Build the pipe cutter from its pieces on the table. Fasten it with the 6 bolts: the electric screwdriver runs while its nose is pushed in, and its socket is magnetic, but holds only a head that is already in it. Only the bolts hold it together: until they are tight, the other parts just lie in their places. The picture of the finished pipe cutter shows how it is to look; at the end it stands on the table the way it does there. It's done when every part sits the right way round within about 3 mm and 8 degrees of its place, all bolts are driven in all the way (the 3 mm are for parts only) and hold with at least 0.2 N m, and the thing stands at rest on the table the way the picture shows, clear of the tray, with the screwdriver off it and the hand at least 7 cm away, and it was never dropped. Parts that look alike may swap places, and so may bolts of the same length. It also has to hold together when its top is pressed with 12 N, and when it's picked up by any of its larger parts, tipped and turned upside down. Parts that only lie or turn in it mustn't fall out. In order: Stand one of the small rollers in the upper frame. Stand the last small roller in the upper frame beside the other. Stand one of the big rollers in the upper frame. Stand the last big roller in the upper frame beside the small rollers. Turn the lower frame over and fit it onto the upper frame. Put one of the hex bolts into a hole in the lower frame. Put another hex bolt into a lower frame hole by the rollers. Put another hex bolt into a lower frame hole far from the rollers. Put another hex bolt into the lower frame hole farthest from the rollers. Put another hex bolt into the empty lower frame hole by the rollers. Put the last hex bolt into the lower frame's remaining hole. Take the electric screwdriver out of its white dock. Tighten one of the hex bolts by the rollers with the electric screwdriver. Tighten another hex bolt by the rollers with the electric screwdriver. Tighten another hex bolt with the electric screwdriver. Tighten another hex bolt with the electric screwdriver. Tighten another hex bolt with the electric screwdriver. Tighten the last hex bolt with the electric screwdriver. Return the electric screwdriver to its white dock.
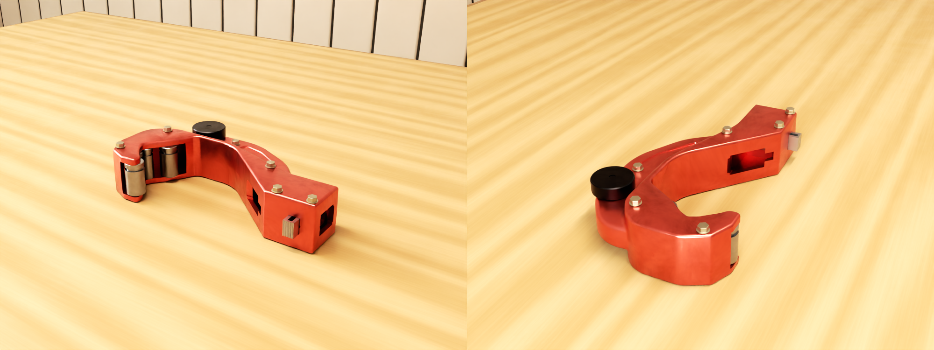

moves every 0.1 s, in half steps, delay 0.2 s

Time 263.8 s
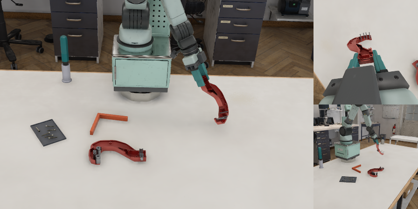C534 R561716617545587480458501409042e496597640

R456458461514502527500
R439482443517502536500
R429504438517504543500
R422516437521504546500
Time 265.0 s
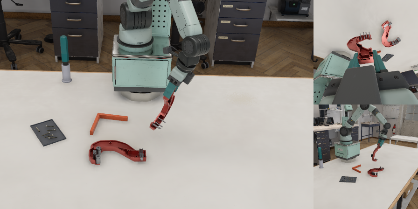C534 R525714587469593517454501411042e510606630

R514530491506500511500
R509522495505500507500
R504512499
hold
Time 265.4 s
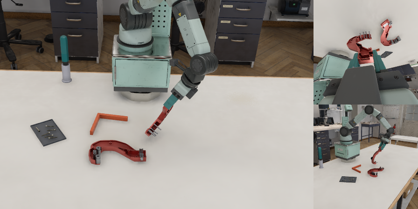C534 R526723583457587524453501412042e518617620

R500498500501500502500
hold
hold
R500498500503500501500
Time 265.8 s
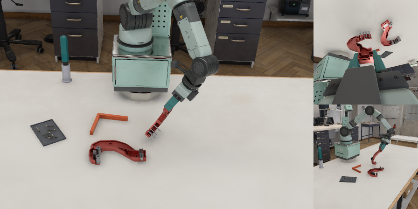C534 R527725583455586524453500412042e519619619

hold
hold
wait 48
R502504499
R504512499
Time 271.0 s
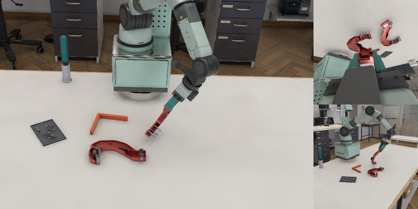C534 R527725583455586524453501411042e519619619

R508520497500500500500
R512526493499500498500
R523528487499500496500
R537528480497500492500
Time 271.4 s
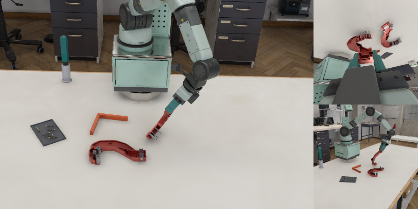C534 R528727583455586524453501412042e520621618

R546534475496500489500
R550534474493500488500
R556534472493500488500
R559540470490500484500
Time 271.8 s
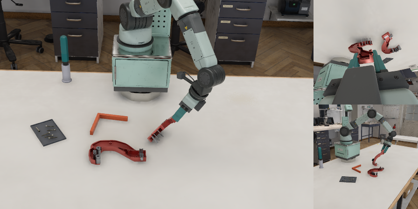C534 R536734578460589522453501412042e523627615

R559544470489500483500
R560546472490500484500
R558552473488500485500
R555558476486500484500
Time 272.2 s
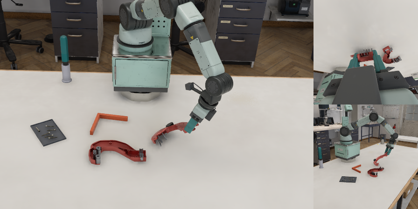C534 R546742572468593517453500412042e527635611

R546560479485500482500
R536560483483500483490
R528556488483498487490
R522552490481496490490
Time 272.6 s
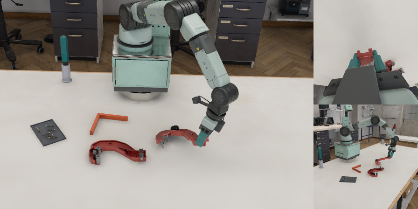C534 R559755567477597507453496412041e532644609

R516548492482498492460
R511536494485498495500
R508524497490498497500
R506516500493498498500
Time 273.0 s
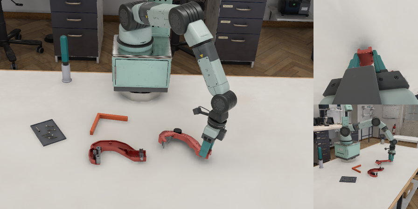C534 R562766564482598494454486412042e536648610

R504512501496498499500
R504512501496498501500
R504512499
hold
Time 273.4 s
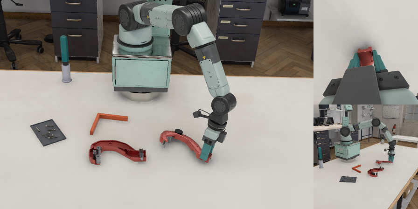C534 R563769564482598490456482412042e539650611

R504512499497500499500
hold
hold
hold
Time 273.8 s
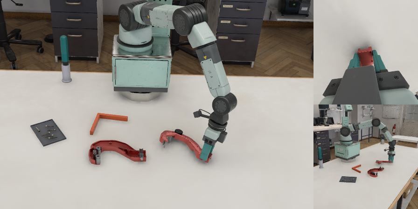C534 R563769564480597489456482412042e540650612

hold
hold
R504514499497500499514
R504514499497500499513
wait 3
R498500501
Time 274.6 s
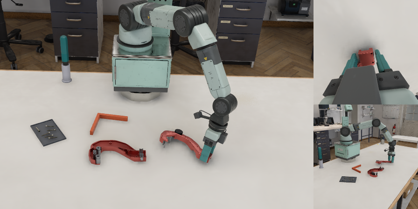C534 R564771564481597489456481412055e541652612

hold
hold
hold
hold
